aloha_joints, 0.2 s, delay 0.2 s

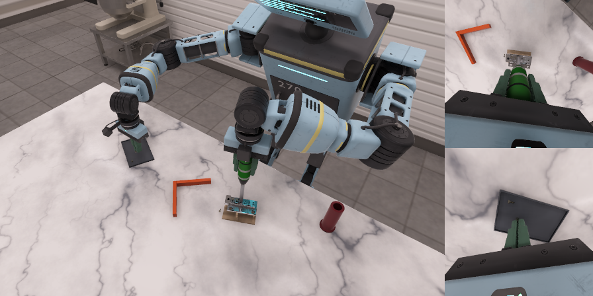R joints 99 57 -73 80 79 -86 -159, 562 -430 35, 0 1 -100, 0 -100 -1, 2. L joints 123 12 -78 79 -89 102 -94, 544 24 213, 0 -1 -100, -31 95 -1, 35. Torso joints 362. Base. Camera 989 261 798, -58 -40 -71, -58 81 1
[2.149, 0.210, -1.369, 1.386, -1.554, 1.783, -1.644, 0.32, 1.728, 0.998, -1.278, 1.397, 1.387, -1.507, -2.773, 0.02, 0.362, 0.000, 0.000, 0.000]

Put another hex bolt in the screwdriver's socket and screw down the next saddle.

[2.228, 0.183, -1.408, 1.356, -1.477, 1.778, -1.633, 0.00, 1.696, 1.023, -1.227, 1.487, 1.456, -1.462, -2.297, 0.00, 0.362, 0.000, 0.000, 0.000]
